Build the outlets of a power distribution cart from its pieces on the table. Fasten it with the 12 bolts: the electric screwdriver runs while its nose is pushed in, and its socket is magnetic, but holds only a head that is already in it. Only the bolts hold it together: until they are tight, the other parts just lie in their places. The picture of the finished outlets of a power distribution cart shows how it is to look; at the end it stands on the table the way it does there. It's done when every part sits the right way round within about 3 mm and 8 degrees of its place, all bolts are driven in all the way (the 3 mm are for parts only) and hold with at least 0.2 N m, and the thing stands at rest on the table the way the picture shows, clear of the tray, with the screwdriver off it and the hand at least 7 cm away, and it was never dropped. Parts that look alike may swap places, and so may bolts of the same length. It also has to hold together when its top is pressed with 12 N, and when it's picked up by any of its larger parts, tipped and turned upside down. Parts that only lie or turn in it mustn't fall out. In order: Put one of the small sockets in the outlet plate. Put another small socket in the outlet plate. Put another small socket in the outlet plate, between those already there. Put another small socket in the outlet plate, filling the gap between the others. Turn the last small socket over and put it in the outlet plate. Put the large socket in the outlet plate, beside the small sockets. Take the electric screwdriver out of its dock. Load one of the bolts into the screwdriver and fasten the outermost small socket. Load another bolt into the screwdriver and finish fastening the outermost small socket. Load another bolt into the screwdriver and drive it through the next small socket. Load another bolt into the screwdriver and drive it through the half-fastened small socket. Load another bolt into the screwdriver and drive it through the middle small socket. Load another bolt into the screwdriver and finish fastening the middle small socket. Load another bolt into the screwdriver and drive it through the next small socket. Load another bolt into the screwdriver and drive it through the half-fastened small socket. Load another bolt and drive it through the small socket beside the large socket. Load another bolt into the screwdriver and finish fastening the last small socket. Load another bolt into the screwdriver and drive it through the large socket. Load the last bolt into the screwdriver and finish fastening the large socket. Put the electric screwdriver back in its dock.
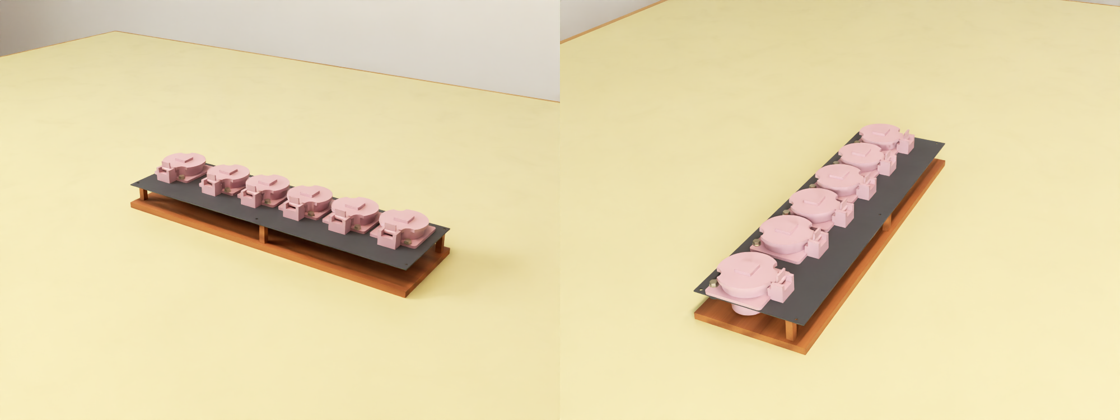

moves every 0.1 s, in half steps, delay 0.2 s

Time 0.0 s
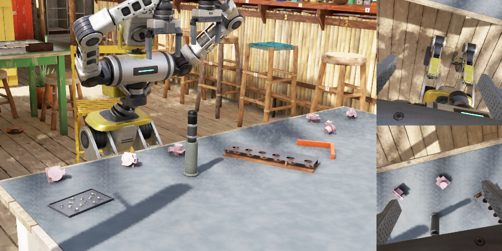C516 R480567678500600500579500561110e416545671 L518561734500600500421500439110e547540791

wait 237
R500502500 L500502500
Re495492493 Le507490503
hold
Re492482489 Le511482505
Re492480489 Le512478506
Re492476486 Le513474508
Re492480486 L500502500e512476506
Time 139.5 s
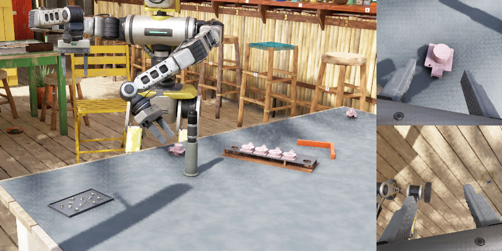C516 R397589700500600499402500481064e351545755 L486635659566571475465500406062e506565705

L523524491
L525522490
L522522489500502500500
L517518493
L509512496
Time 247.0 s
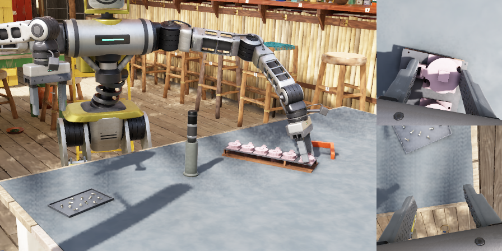C516 R409589569501600500424500435064e342545594 L602639629530594483454498411055e557559698

hold
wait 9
L500502503500500500514
L500502503500500500511
hold
hold
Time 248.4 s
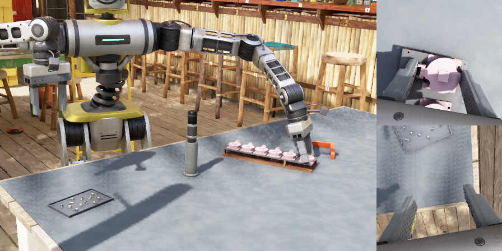C516 R409588569500600500424500435064e342545594 L601640629530594483454498411069e557559699

hold
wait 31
L500496500
L500492500
L497480500
L493464500500500500490
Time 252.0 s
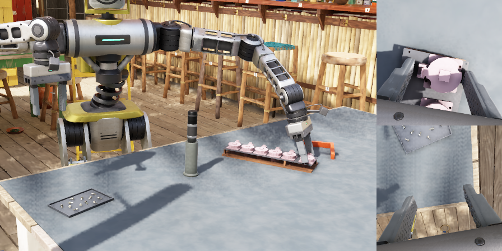C516 R409588569500600500424500435064e342545594 L601639629530594483454498411066e558559699

L477452499501500502500
L458448496501500504500
L436450489503498508500
L419452486504498509500
L408456482504498509500
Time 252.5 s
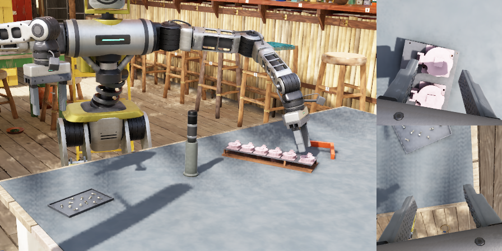C516 R409588569500600500424500435064e342545594 L596630629528594483454498411056e558556703

L403458481506498508500
L399458479507498510500
L398454477505498511500
L398454477505496511500e501484470
Re500500500 L399456479505496511500
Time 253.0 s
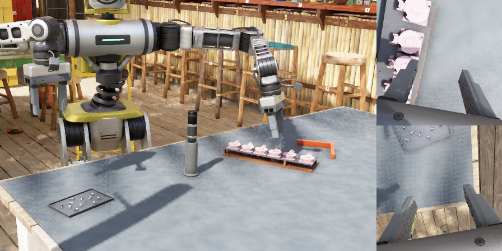C516 R409588569500600500424500435064e342545594 L572617625521597488456498410056e558553703

L399458479505498511500e500486458
L398456481505498511500
L399452479504498509500
L398458477505498511500
L399458476505498511500e488478435
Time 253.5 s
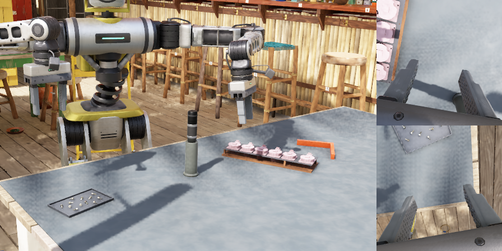C516 R409588569500600500424500435064e342544594 L545605619513599492458498409056e558549693

Re500506500 L402456479504498509500
L406458481504498509500e480478438
L410464483507498510500
L425472484506498508500
L445492488
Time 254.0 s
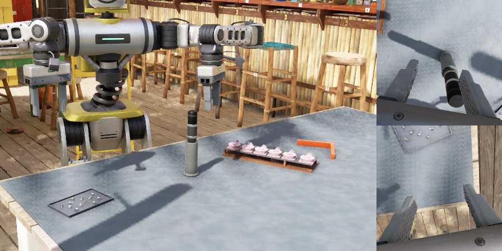C516 R409589569500600500424500435064e342545594 L518593614504600497460499408056e554545676

L467502492501500504500
L485508496
L497508500
L500504500
hold
